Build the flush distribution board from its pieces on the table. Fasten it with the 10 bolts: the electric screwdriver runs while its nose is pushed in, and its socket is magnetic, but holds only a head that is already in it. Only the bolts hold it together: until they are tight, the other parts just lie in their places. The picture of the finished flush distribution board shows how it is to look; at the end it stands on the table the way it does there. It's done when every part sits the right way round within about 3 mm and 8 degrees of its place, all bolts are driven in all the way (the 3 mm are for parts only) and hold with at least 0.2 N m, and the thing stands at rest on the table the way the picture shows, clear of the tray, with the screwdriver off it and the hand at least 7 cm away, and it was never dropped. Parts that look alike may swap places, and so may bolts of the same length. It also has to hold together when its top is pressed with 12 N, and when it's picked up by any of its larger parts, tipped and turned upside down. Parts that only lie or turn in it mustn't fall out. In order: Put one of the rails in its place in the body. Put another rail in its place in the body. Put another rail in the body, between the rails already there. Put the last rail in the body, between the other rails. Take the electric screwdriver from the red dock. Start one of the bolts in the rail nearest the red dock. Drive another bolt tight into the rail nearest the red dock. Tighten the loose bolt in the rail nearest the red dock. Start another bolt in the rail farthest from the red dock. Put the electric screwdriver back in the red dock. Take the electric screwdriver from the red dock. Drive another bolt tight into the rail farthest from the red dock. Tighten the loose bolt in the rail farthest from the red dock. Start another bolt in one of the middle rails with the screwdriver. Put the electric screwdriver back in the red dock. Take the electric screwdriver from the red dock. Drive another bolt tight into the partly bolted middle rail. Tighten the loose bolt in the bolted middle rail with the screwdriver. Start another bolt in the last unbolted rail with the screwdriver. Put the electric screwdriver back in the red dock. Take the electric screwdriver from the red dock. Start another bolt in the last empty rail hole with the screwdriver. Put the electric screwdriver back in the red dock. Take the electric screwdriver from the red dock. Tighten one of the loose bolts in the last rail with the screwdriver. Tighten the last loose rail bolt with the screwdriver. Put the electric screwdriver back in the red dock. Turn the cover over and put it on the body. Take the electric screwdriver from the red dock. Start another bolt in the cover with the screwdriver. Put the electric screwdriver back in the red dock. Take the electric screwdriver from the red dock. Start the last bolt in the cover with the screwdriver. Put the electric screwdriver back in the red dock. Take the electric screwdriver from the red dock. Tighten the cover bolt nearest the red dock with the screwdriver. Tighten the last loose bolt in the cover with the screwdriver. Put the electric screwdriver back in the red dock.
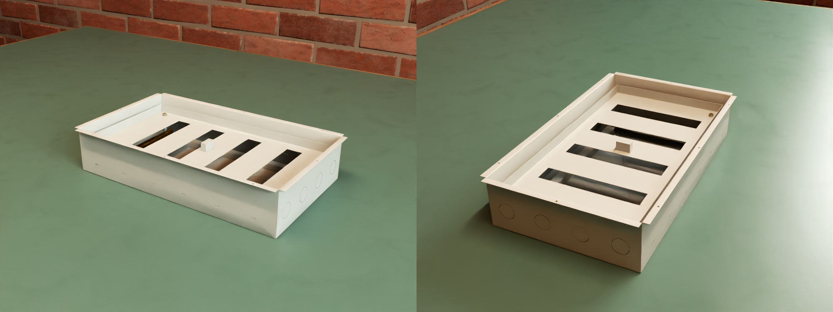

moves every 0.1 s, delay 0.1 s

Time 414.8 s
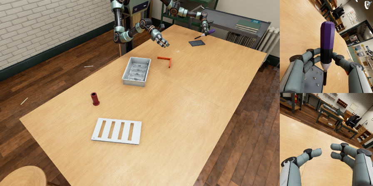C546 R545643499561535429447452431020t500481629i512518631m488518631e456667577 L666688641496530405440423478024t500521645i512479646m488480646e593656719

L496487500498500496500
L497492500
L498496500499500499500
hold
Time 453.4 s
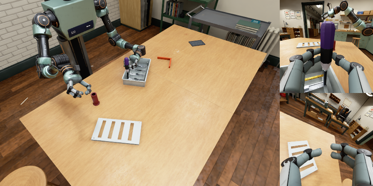C546 R431643385560535428446452431020t500481629i512518631m488518631e342667464 L474686502452503413413501549024t500521645i512479646m488480646e440685603

hold
hold
hold
hold
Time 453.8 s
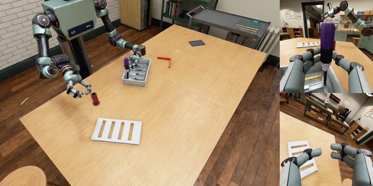C546 R431643385560535428446452431020t500481629i512518631m488518631e342667464 L474686502452503413413501549024t500521645i512479646m488480646e440685603

hold
hold
hold
L500501501
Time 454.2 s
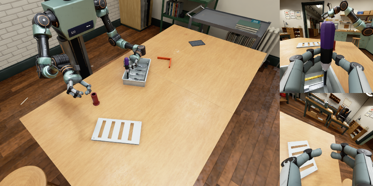C546 R431643385560535428446452431020t500481629i512518631m488518631e342667464 L474686502452503413413501549024t500521645i512479646m488480646e440685603

L500499501
L499498501501499500500
L499498501500497500500
L499498502500496500500
